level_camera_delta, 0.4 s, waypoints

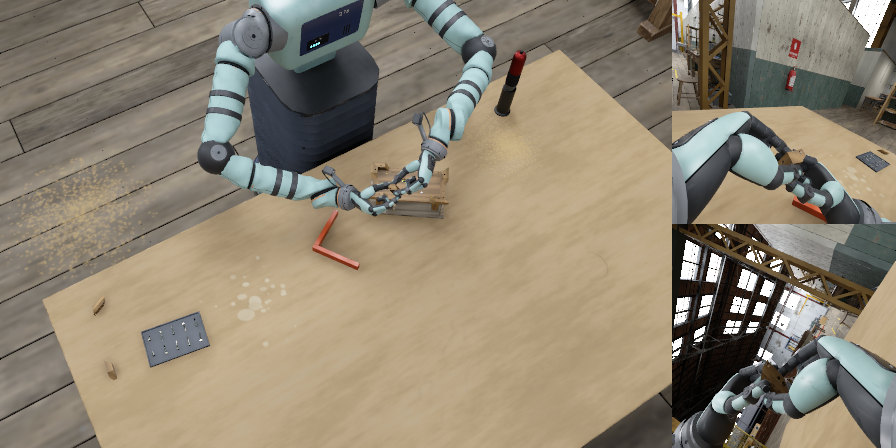R 140 1280 866, 88 -43 23, 23 -4 -97, 14, tips 13 21 104, 14 58 105, 6 36 57. L 143 1264 866, -83 49 -26, -24 10 97, 6, tips 13 -26 104, 13 -51 105, 6 -38 53. Base. Camera 1492, 0 86 52, 100 0 0

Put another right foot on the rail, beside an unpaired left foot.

R488508496500500500502t500498500i499501500m499500505 L504498502500500500494t500490497i501510497m500500500 B500500500
